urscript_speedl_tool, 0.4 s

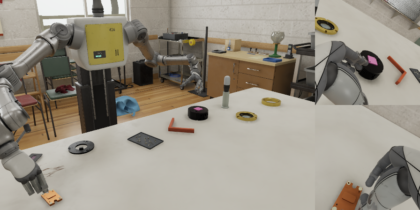R -380 529 678, 17 97 18, 73 0 -69, 6, tips 17 35 122, 18 67 124, 7 46 80, -11 43 71. L 190 462 1562, -67 43 -60, -70 -10 71, 104, tips 9 10 133, 25 -112 135, 6 -113 135, -11 -113 131. Base. Camera 583, -1 35 94, 100 2 0

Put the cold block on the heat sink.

speedl(in_tool([-0.001, 0.002, 0.006, 0.00, 0.00, 0.00]), a=5) # right
rq_move(241) # right
set_thumb([0.000, 0.000, 0.000]) # right
set_index([0.000, 0.000, 0.000]) # right
set_middle([0.000, 0.000, 0.000]) # right
set_ring([0.000, 0.000, 0.000]) # right
speedl(in_tool([0.000, 0.000, 0.000, 0.00, 0.00, 0.00]), a=5) # left
rq_move(0) # left
set_thumb([0.000, 0.000, 0.000]) # left
set_index([0.000, 0.000, 0.000]) # left
set_middle([0.000, 0.000, 0.000]) # left
set_ring([0.000, 0.000, 0.000]) # left
set_base([0.000, 0.000, 0.000])
